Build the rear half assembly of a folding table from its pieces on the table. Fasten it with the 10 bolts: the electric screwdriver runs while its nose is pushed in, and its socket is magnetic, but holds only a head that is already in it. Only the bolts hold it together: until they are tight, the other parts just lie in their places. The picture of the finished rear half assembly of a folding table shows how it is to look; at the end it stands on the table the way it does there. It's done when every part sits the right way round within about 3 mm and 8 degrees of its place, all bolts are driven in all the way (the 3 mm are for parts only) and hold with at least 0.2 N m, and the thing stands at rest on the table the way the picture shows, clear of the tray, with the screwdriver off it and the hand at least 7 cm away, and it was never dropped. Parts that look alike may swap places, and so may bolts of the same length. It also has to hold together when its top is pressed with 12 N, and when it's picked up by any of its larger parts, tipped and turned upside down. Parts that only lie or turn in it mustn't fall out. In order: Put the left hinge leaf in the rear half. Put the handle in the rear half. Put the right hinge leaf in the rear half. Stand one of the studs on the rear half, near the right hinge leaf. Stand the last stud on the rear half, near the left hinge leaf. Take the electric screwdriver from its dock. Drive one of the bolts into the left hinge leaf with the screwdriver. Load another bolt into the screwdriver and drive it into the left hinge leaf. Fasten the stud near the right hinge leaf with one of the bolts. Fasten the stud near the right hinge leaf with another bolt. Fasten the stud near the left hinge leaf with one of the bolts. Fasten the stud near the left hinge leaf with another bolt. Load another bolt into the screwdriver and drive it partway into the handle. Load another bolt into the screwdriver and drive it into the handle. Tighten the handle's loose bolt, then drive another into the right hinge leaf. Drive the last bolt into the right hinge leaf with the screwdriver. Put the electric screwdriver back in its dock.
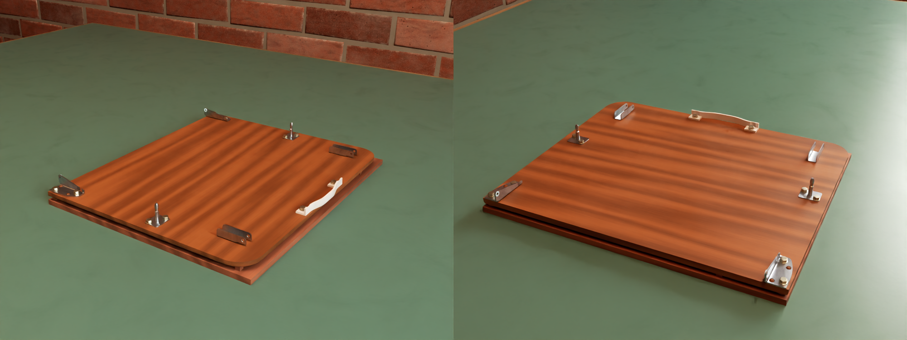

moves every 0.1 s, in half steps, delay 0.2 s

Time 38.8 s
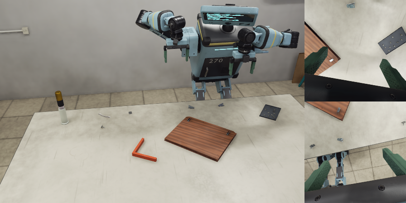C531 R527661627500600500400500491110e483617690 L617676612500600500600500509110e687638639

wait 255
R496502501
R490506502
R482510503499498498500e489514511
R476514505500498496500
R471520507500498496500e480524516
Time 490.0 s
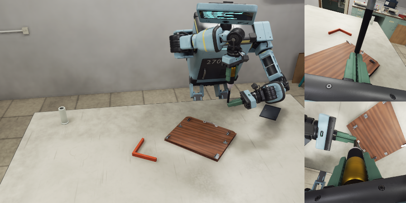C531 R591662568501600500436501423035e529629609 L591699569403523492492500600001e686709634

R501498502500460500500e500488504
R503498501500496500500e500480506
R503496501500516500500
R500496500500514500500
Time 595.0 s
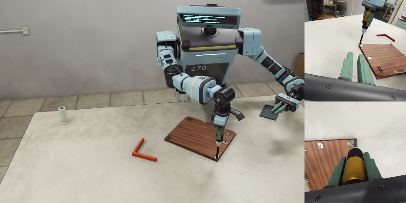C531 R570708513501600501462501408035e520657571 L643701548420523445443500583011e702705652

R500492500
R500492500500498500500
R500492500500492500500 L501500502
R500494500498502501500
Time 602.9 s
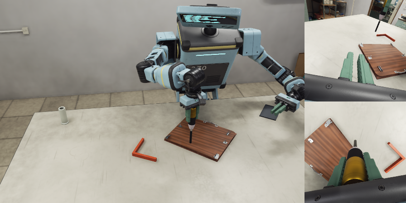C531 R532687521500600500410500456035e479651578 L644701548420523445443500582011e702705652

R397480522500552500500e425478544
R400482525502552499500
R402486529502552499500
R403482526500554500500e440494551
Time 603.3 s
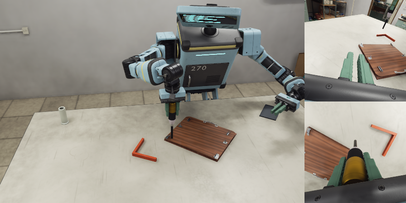C531 R506684527500600500400500499035e462648587 L643701548420523445444500583011e702706652

R402486523500554500500
R403482520500552500500
R401478521500552500500
R402480525500552500500e462494547
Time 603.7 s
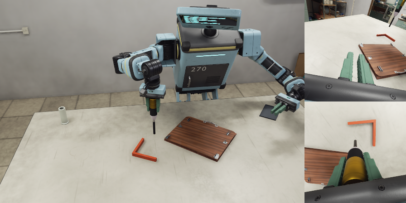C531 R485680532501600500408501539035e451648598 L643701548420523445443500583011e702706652

R403484526501552502500
R410486522499550503500
R415490520500548500500
R437494514500534500500
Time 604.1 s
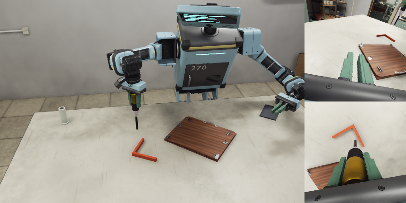C531 R466677537500600500427500568035e443647608 L643700548420523445444500583011e701705652

R462510508500518500500
R484514504500508500500
hold
hold
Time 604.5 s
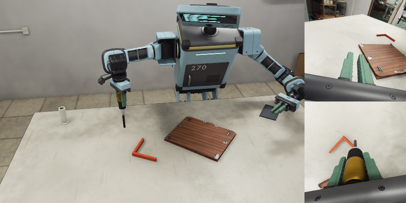C531 R454678540500600499444501583035e440648612 L643701548420523445443500583011e701705652

hold
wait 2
B499498500
B496495500
B493492500
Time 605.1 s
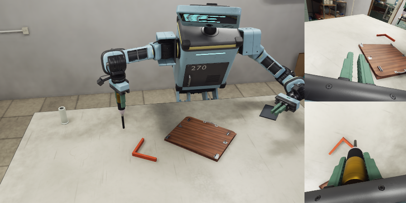C531 R454678540500600499444501583035e440648612 L643701548420523445443500583011e701705652

B491488501
B489485501
B486481501
B483478500
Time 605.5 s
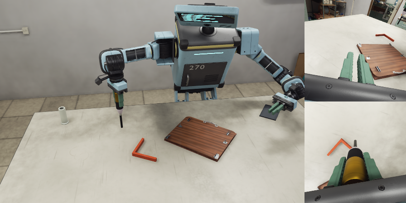C531 R450678543500600499444501583035e435648615 L639701551420523445443500582011e696705656

B481476501
B480474501
B478471501
B476468501
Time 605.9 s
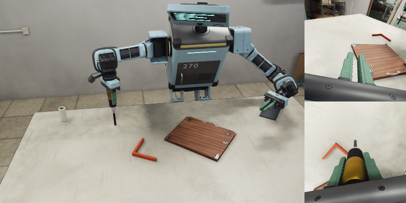C531 R438678550500600499443501582035e424648622 L628701559420523445443500582011e685705663

B474466502
B473465502
B472464501
B471463501
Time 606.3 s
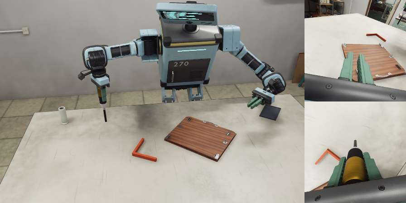C531 R425678558500600499443501582035e409648631 L615701567420523444443500582011e670705673

B471462501
B471461502
B471461502
B470461501
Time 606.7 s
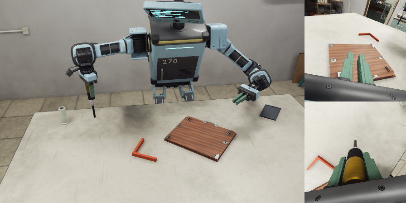C531 R408678569500600499443501582035e391648642 L598701579420523444443500582011e652705685

B471462501
B471463502
B472464502
B474465501
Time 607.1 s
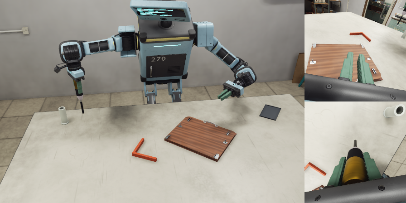C531 R391678579500600499442501582035e374648652 L580701590421523444442500582011e634705697

B475467501
B476469501
B478471501
B480474501
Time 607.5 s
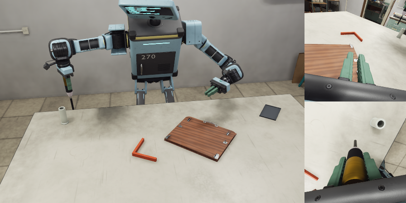C531 R374678590500600499442501581035e358648662 L563701602421523443442500581011e618705707

B482477501
B484479501
B486482501
B489485501
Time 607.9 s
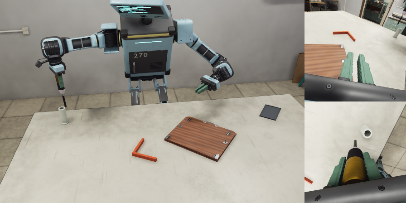C531 R364678596500600499442501581035e347648668 L553701608421523443442500581011e607705715

B491488500
B494492500
B496496500
hold
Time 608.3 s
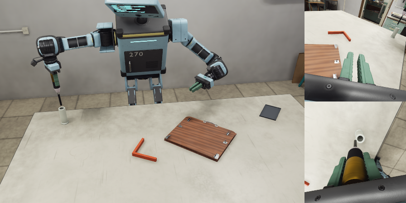C531 R357678600500600499442501581035e341648672 L546701612421523443441500581011e601705718

hold
hold
hold
hold
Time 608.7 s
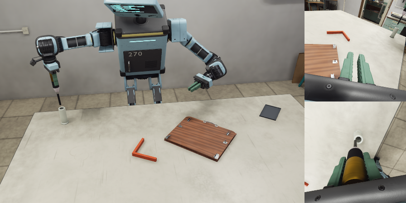C531 R357678600500600499442501581035e341648672 L546701613421523443441500581011e601705719

hold
hold
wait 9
R500504504
R496518512
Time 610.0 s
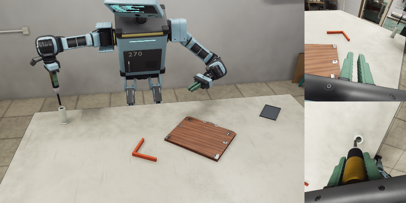C531 R357678600500600499442501581035e341648672 L546701613421523443441500581011e601705719

R496532517
R496544517
R498556511
R500566504
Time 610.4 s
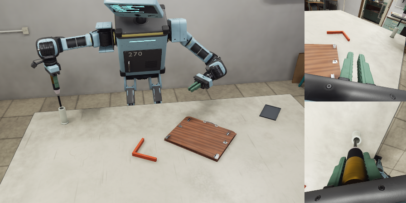C531 R356685603500600499442501581035e339650676 L546701613421523443441500581011e601705719

R500566500
R502558499
R503544501
R501532502
